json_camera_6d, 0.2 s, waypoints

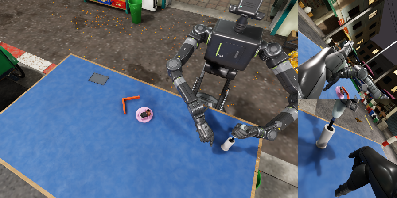R 328 229 1021, 5 63 78, 54 64 -55, 68, tips 15 -10 124, 15 103 125, 6 43 74, -10 40 66, -21 39 59. L 441 118 899, -78 -61 16, 56 -55 61, 0, tips 68 -94 79, 21 -41 82, 6 -32 71, -11 -29 67, -28 -41 71. Base. Camera 1065, -1 -59 -81
{"right": {"position": [0.328, 0.229, 1.021], "rotation": [0.838, -0.449, 0.310, 0.544, 0.637, -0.546], "gripper": 0.068, "thumb": [0.015, -0.010, 0.124], "index": [0.015, 0.103, 0.125], "middle": [0.006, 0.043, 0.074], "ring": [-0.010, 0.040, 0.066], "little": [-0.021, 0.039, 0.059]}, "left": {"position": [0.441, 0.118, 0.899], "rotation": [0.282, -0.569, -0.773, 0.564, -0.553, 0.613], "gripper": 0.000, "thumb": [0.068, -0.094, 0.079], "index": [0.021, -0.041, 0.082], "middle": [0.006, -0.032, 0.071], "ring": [-0.011, -0.029, 0.067], "little": [-0.028, -0.041, 0.071]}, "base": [0.000, 0.000, 0.000]}

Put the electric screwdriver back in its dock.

{"right": {"position": [0.328, 0.229, 1.020], "rotation": [0.838, -0.443, 0.320, 0.544, 0.633, -0.550], "gripper": 0.068, "thumb": [0.015, -0.010, 0.124], "index": [0.015, 0.104, 0.125], "middle": [0.006, 0.043, 0.074], "ring": [-0.010, 0.040, 0.066], "little": [-0.021, 0.039, 0.059]}, "left": {"position": [0.440, 0.141, 0.929], "rotation": [0.262, -0.571, -0.778, 0.567, -0.562, 0.603], "gripper": 0.000, "thumb": [0.064, -0.096, 0.080], "index": [0.021, -0.041, 0.077], "middle": [0.006, -0.034, 0.065], "ring": [-0.011, -0.032, 0.062], "little": [-0.028, -0.041, 0.070]}, "base": [0.000, 0.001, 0.000]}
